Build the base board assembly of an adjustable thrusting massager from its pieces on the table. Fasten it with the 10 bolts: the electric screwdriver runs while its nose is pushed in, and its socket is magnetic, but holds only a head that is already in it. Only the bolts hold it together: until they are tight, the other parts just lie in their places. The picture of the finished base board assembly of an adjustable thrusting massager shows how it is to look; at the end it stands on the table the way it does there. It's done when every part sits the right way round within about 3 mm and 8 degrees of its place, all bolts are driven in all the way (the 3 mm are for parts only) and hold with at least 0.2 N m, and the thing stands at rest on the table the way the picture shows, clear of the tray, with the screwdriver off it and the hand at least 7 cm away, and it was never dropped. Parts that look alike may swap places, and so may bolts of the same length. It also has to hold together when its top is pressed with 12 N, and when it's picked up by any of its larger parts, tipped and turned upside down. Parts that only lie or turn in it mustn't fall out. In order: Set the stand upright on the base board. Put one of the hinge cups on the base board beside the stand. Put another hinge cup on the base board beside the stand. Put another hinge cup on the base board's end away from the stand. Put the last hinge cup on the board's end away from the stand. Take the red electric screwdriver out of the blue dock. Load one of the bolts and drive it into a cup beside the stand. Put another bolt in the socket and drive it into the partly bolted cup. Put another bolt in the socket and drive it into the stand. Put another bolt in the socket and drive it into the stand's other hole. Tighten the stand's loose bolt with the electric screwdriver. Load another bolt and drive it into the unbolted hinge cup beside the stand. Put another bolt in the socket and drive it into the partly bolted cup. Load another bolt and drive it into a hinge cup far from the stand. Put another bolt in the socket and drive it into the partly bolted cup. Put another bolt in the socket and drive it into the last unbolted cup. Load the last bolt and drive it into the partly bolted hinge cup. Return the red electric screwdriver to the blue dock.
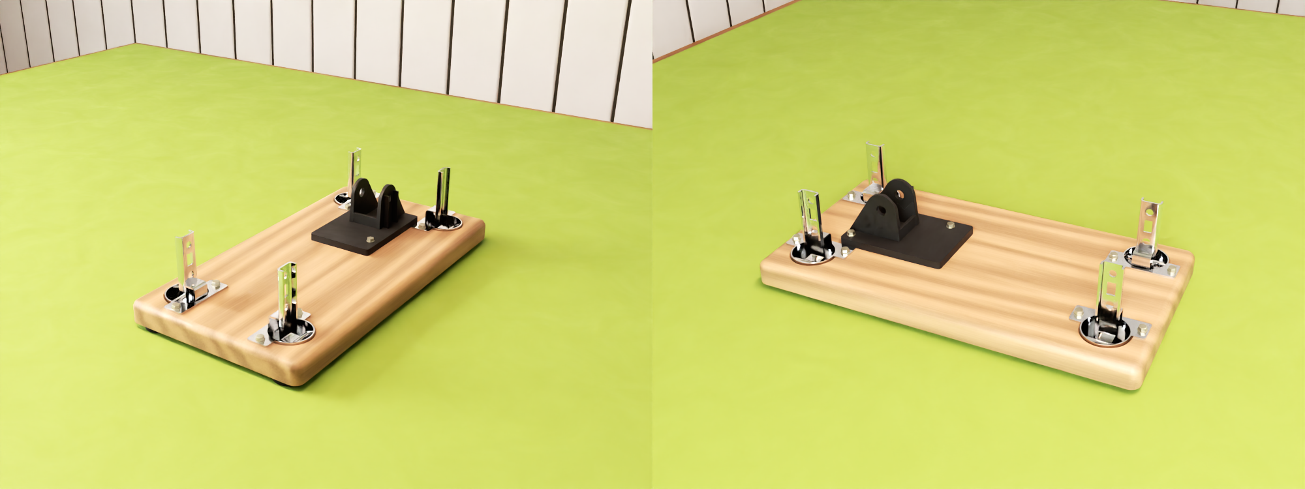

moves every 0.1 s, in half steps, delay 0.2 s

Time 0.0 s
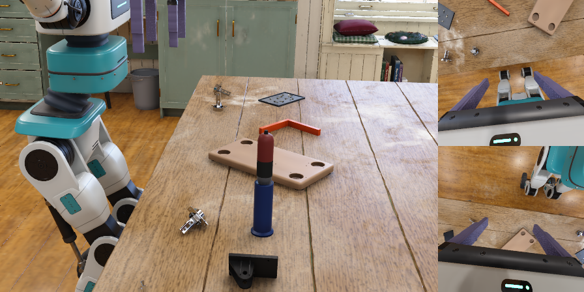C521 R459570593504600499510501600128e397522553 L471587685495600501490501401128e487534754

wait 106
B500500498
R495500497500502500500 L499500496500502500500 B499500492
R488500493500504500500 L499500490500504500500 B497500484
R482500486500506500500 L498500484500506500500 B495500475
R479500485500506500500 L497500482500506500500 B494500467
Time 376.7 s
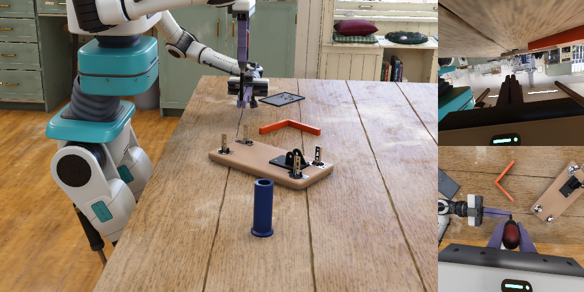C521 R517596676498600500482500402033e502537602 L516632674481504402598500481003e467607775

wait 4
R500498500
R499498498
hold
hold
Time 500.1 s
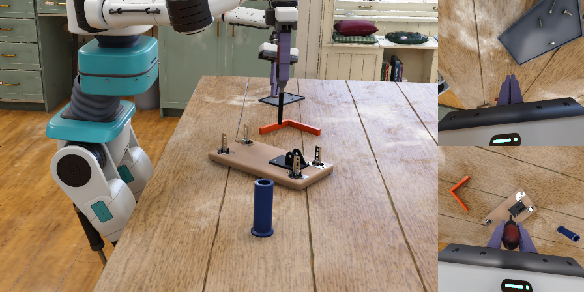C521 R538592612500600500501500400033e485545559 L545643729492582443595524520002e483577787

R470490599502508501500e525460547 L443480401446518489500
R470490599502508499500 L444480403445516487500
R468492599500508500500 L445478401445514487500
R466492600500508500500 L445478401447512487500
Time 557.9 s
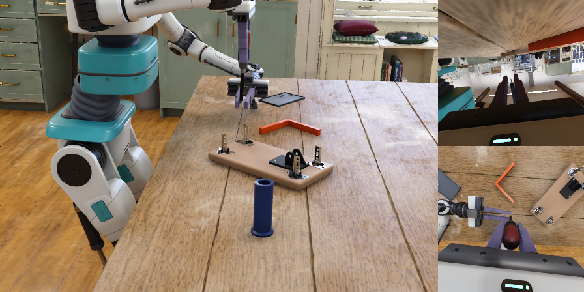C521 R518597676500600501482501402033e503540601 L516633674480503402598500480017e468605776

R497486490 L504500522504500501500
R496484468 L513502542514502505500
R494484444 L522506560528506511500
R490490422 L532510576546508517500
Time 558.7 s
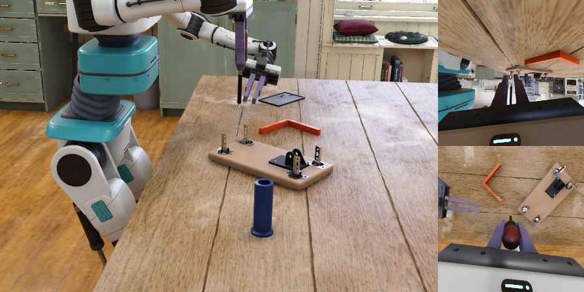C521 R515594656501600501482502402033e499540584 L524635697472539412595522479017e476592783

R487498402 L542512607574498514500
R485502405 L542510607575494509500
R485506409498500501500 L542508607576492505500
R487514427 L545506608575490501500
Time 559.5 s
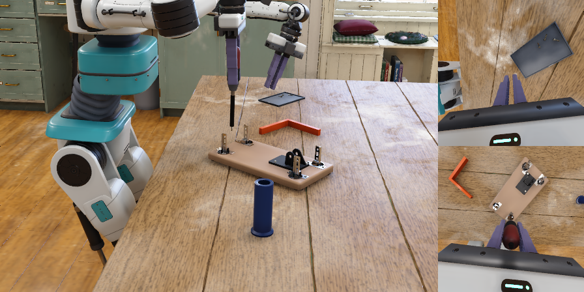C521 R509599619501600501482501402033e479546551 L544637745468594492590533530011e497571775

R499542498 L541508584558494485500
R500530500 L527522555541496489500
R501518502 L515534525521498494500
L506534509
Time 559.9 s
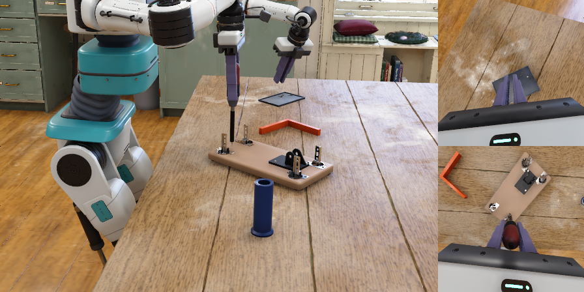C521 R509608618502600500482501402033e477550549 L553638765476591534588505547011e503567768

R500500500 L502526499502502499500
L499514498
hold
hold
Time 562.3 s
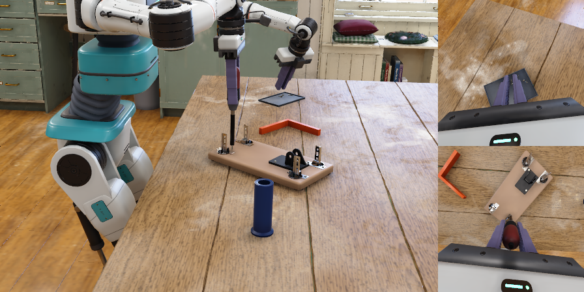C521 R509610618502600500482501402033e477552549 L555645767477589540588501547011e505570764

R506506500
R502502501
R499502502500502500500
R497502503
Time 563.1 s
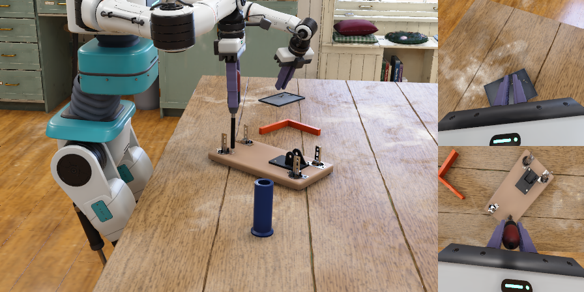C521 R509612619502600500481500402033e477553550 L555645767477589540588501547011e505570764

R501500496
R503498497
R504498499
R502498501
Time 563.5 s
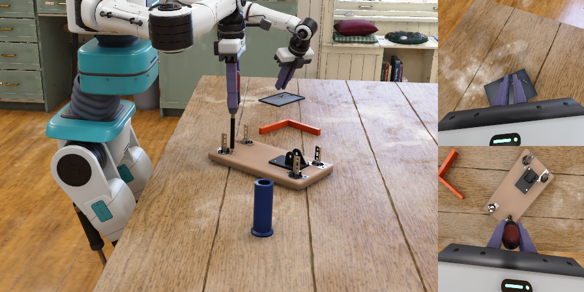C521 R509613618502600501481501402033e477553549 L555645767477589540588501547011e505570764

R503500503
R501500504
R499500502
hold
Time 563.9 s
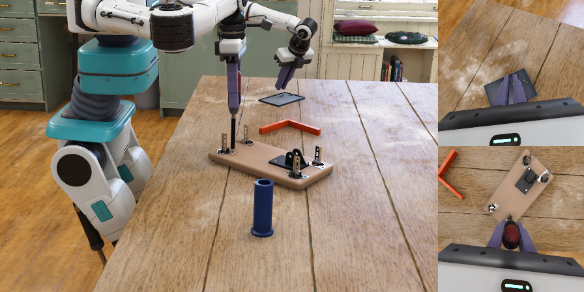C521 R510613619501600500481500402033e477553550 L555645767477589540588501547011e505570764

R498500501
R498500499
hold
R499500498
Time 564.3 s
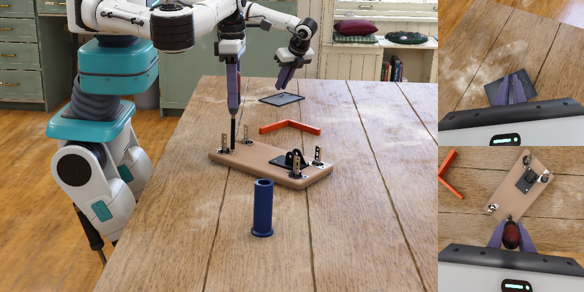C521 R510613619502600500481501402033e477553550 L555645767477589540588501547011e505570764

R502500499
hold
hold
R500500500
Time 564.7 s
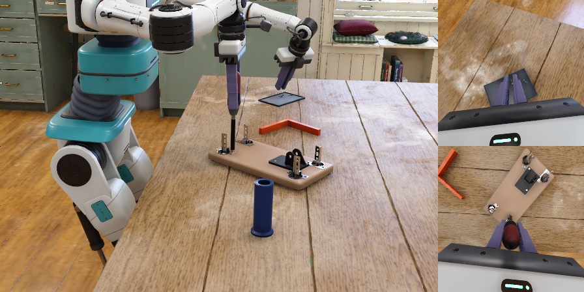C521 R510613618502600500481501402033e477553549 L555645767477589540588501547011e505570764

hold
R500500500
R500500500
hold
hold
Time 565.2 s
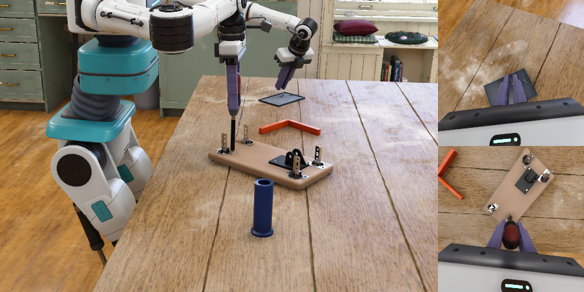C521 R510614618502600500481501402033e477553549 L555645767477589540588501547011e505570764

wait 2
Re503576512
hold
R499502498500500500500
hold
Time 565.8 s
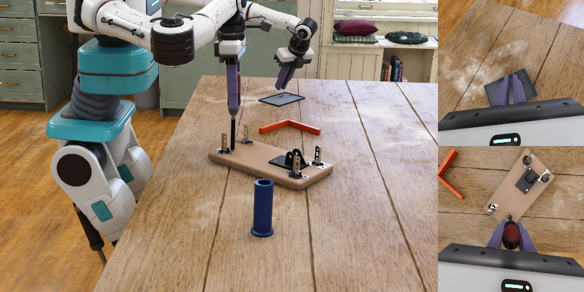C521 R510614619501600501481501402033e477560550 L555645767477589540588501547011e505570764

hold
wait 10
R500500500
R500504500
R500508500
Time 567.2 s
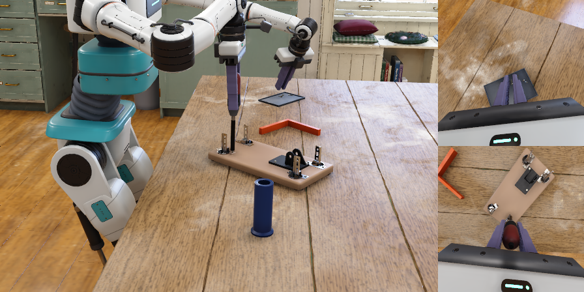C521 R510614618502600500482501402033e477563551 L555645767477589540588501547011e505570764

R502510499
R502510499
hold
R500508500
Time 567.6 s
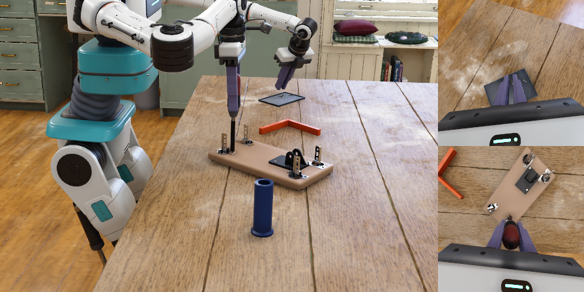C521 R510615618502600500482501402033e477564551 L555645767477589540588501547011e505570764

hold
hold
R502508499
hold
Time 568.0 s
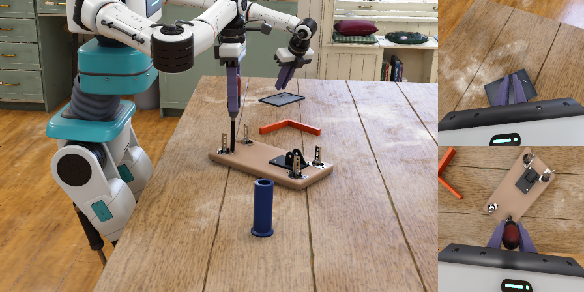C521 R510615618501600500482501402033e477564551 L555645767477589540588501547011e505570764

hold
R500510500
hold
hold
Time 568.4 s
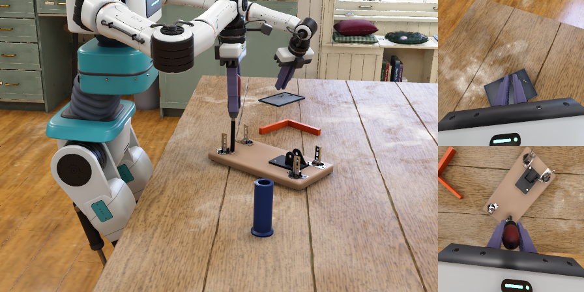C521 R510615618501600500482501402033e477564551 L555645767477589540588501547011e505570764

hold
hold
hold
R502508499
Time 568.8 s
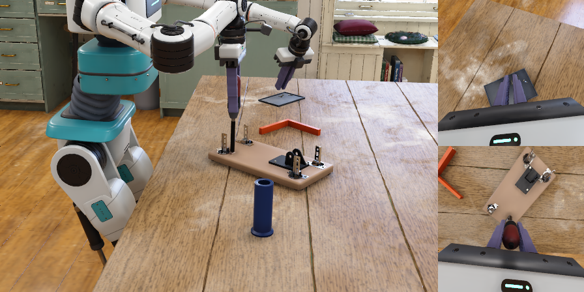C521 R510616619501600500482501402033e477564551 L555645767477589540588501547011e505570764

R502510499
hold
hold
hold
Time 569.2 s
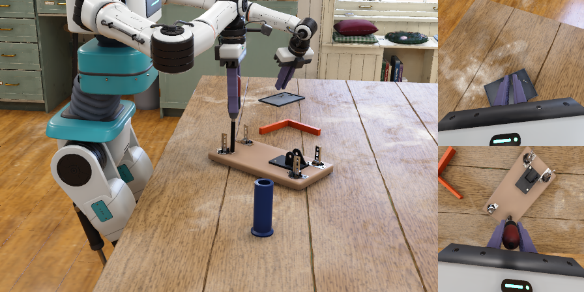C521 R510616618501600500482501402033e477564551 L555645767477589540588501547011e505570764

hold
hold
hold
R500510500
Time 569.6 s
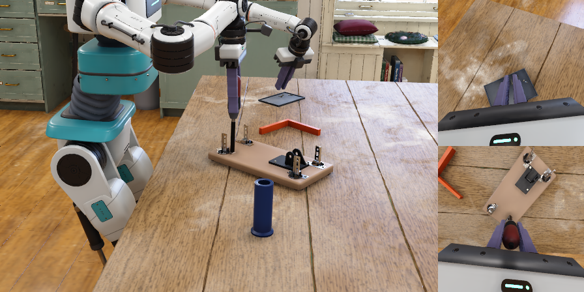C521 R510616618501600500482501402033e477564551 L555645767477589540588501547011e505570764

hold
hold
R502508499
hold
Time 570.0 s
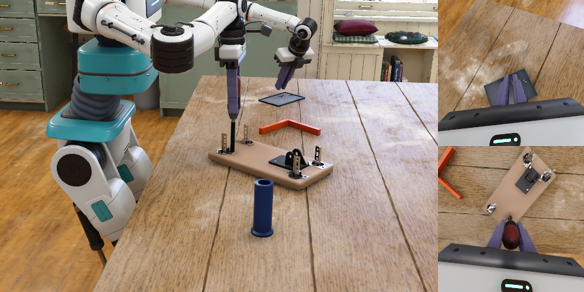C521 R510616619501600500482500402033e477564551 L555645767477589540588501547011e505570764

hold
R502510499
hold
hold
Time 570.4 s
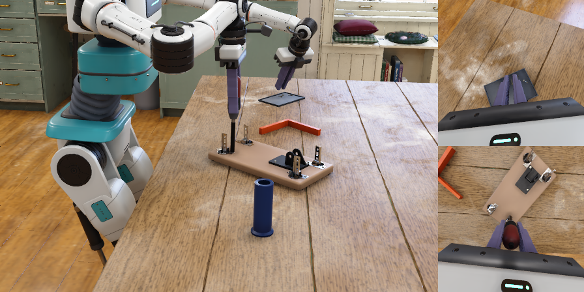C521 R510616619501600500482500402033e477564551 L555645767477589540588501547011e505570764

hold
hold
hold
hold
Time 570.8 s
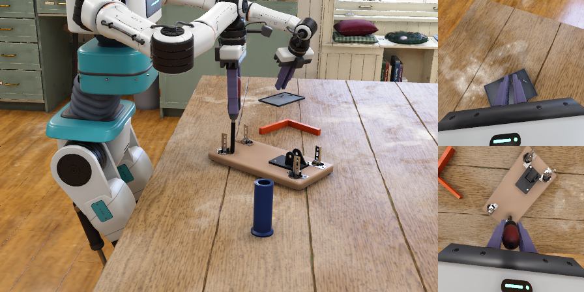C521 R510617618501600500482500402033e477564551 L555645767477589540588501547011e505570764

R502510499
hold
hold
R500508500
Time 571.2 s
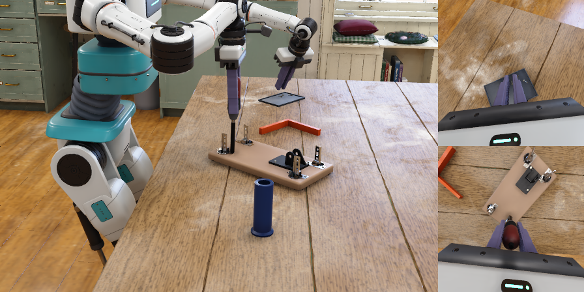C521 R510617618501600500482500402033e477565551 L555645767477589540588501547011e505570764

hold
hold
hold
hold
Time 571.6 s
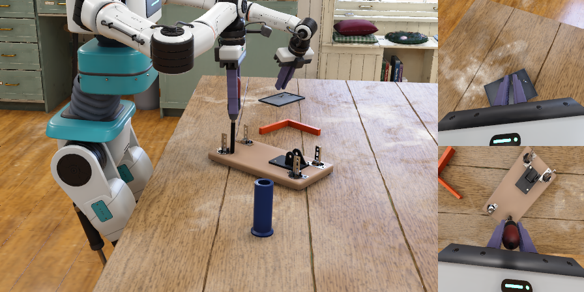C521 R510617619502600500482500402033e477565551 L555645767477589540588501547011e505570764

Re495562514
hold
hold
hold
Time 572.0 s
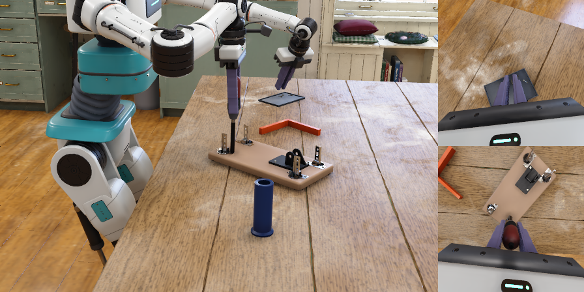C521 R510616619502600500482500402033e477570552 L555645767477589540588501547011e505570764

hold
hold
hold
hold
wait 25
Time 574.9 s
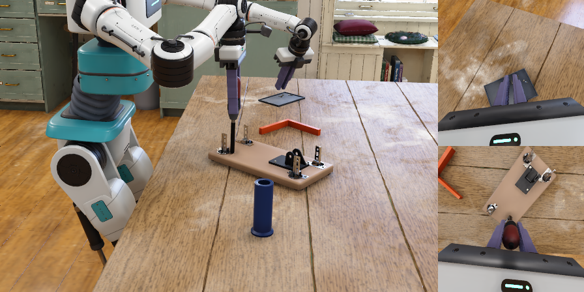C521 R510617618502600500482501402033e477572553 L555645767477589540588501547011e505570764

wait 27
L500502500500500500503
R502476499e505474495 L500504500499498498500
R503434497e513432493 L500506500497494495500
R501436498e509436494 L496510501490486492495
R498468501 L494514502485480489500
L496518501485480489500
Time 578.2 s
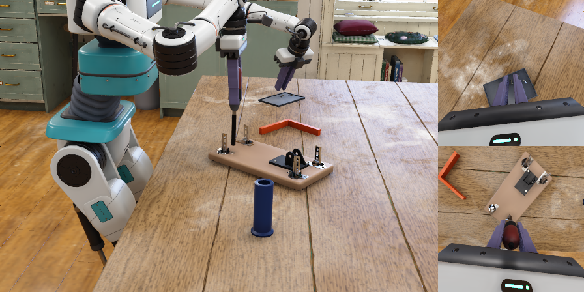C521 R510608618502600500482501402033e478565552 L555646767478590537586500551014e504571765

L498518501487482491504
L499516502490488494500
L498516501495494497500
L498512501
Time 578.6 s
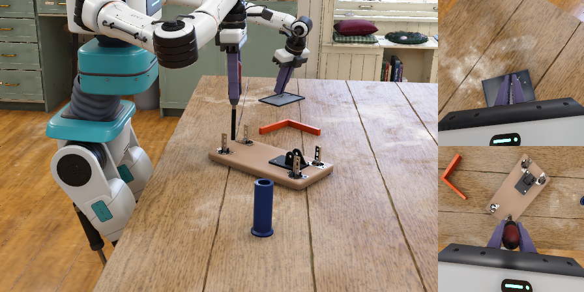C521 R510606618502600500482501402033e478561552 L554649767481595524578500563008e501572770

L500508500
hold
hold
L500500500500500500503
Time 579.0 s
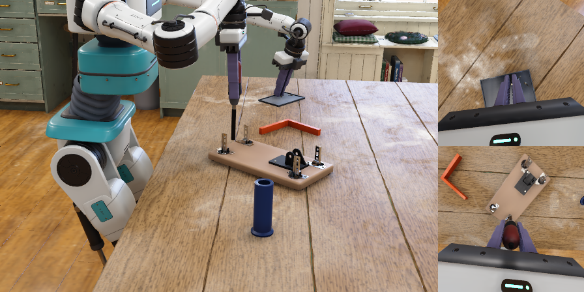C521 R510606618502600500482501402033e478561552 L554652767481595523577500564008e500573771

L500500500500500500503
L501500498500500500503
L501500498498500499503
L501500498495500497497
L501502498494500493500
L503502497492500492500
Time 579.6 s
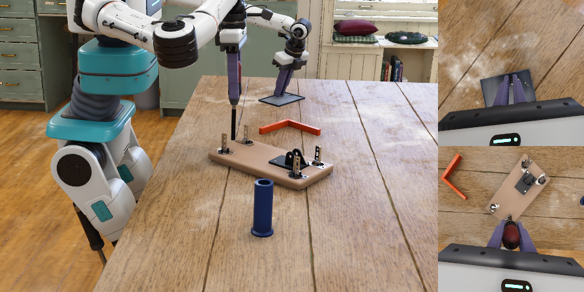C521 R510606618502600500482501402033e478561552 L554652767481596522577500564011e500573771

L503502495490500492500
L503502495487500491500
L503504497482500486500
L500504500479500483500
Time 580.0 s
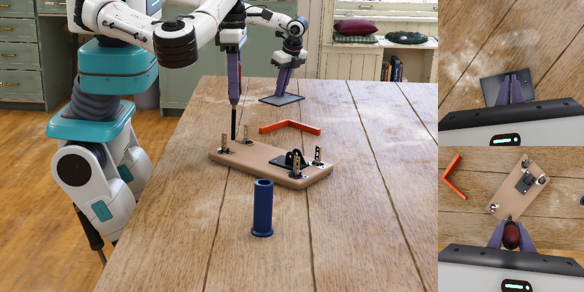C521 R510606618502600500482501402033e478561552 L554652766486598516577500564005e497573775

R500498500 L496504501477500481500
L498506501479500483500
L499506502487500491500
hold
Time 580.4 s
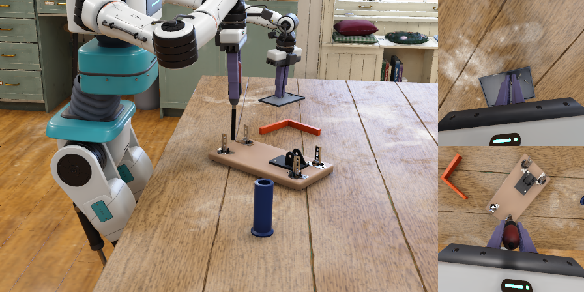C521 R510606618502600501482501402033e478561552 L555653766499600501577500564005e488572784

L498506501
L498506501502500501495
hold
hold
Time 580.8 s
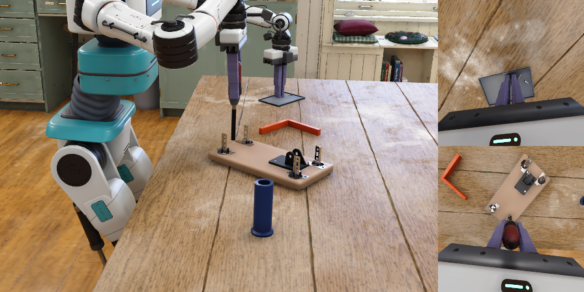C521 R510606618502600500482501402033e478561552 L555653766503600495577501564006e485572787

hold
hold
L501506502500500500500
hold
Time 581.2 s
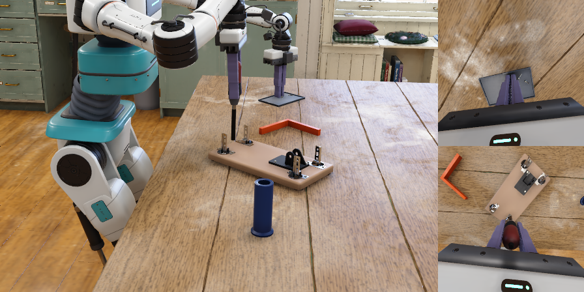C521 R510606618502600500482501402033e478561552 L554653766503600496577501563002e485572787

hold
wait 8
R501494502 L501500502
R501484502e502482499 L501492502
R501468502e504462499 L497478490496504501500
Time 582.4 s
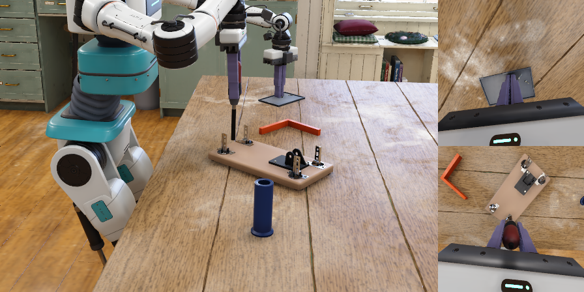C521 R510606618502600500482501402033e478561552 L554653766503600495577501563002e485572787

R501452502e504444501 L492466475488508501500
R502448516e511436510 L479468452476514502500e487490514
R504454538e523434525 L465478420464522503500
R506466563e536440544 L455486400455526503500
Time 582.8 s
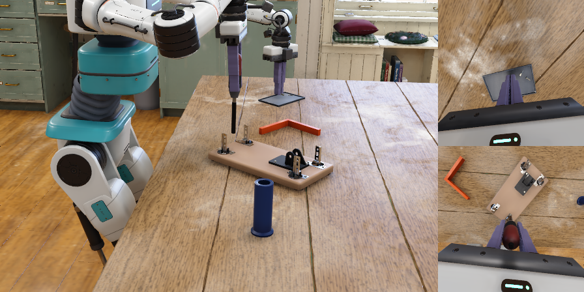C521 R510600618502600500482501402033e479554552 L554649763502600492579503561002e484570788

R510474586 L456484396449528503500
R511486598e554472581 L456486394446530500500
R512490602 L455486392447528495500
R515486604 L453484390447526493500
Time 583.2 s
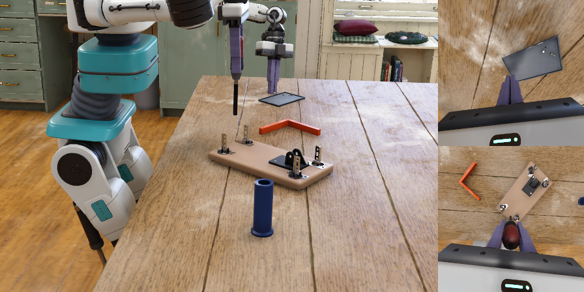C521 R512592632502600500482500402033e487542561 L545644743496592461589521541002e480571791

R513484606 L453480392446524491500
R513486604 L455480392446522489500
R514484602 L456478394445520487500
R514492585 L455478398445518486500
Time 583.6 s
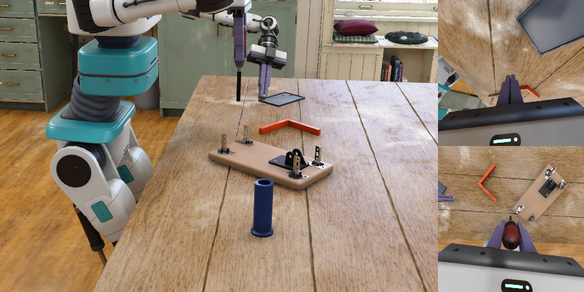C521 R515589655501600500481500402033e498537582 L534641720489570429596527511002e476577792

R510510563 L455478400444514484500
R506520538 L458478403446512483500
R502520516 L460478409452510484500
R501512504 L467484420463506487500e493546467
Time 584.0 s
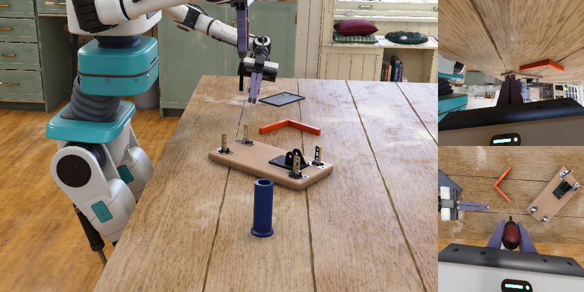C521 R517589674501600500482500402033e502535601 L524636697483536408598516488002e473588789

R500504500 L477490434477504492500
L485496452488502495500
L492500471496500499500
L496500485
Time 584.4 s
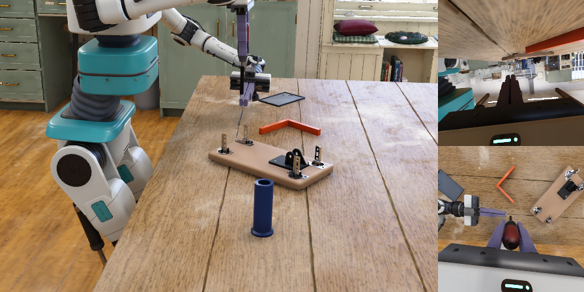C521 R518592676502600500482501402033e502536602 L517633679480511403598501480002e471598781

hold
hold
hold
hold
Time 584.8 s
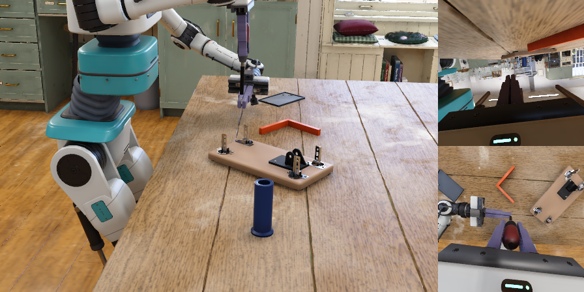C521 R518592676502600500482501402033e502537602 L516633675480509402598500480002e471600780

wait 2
L500498500500500500509
hold
L500500500
L500500500500500500509
L500500500500500500509
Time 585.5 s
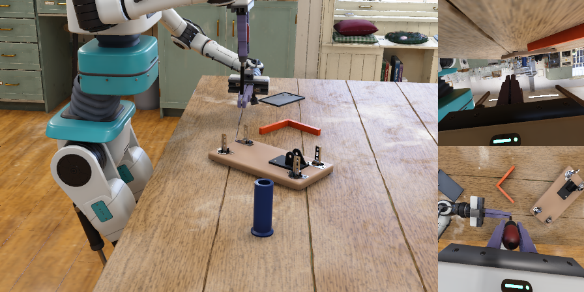C521 R518592676502600500482501402033e502537602 L516632675480509402598500480003e471600780

hold
hold
L500500500500500500509
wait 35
R499504498
R499510498499500498500
R499512498 L500502500
R498512499 L500500500
R500510500
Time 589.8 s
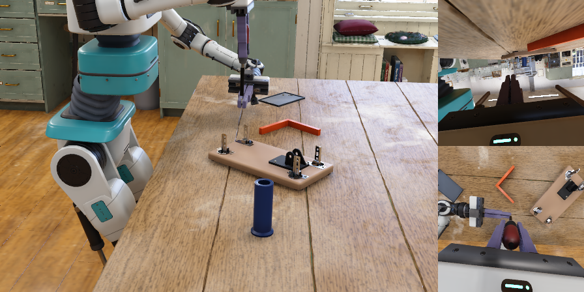C521 R518593676502600500482501402033e502537602 L516632675480509402598500480003e471600780

R500508500
R500506500 L500498500496500499500
R500506500 L500496500490500501509
L499496498490500503500
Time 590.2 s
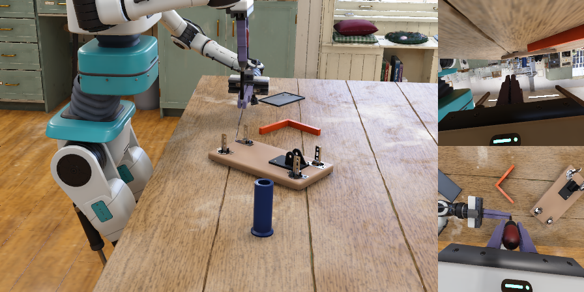C521 R517596676503600500482501402033e502538602 L516633675480509402598501480003e471600780

R499502502 L499498498494500502500
hold
R499500504 L500496500
hold
